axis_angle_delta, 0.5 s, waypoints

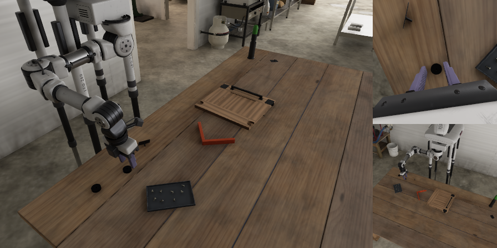R 582 -341 36, 0 17 -99, 100 0 0, 42. Base. Camera 1099 -750 672, -44 67 -60, 83 56 0

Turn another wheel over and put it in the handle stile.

position: 0.0 0.2 0.3; rotation: -1.00 0.03 0.00 9.1
base: 0.0 0.0 0.0
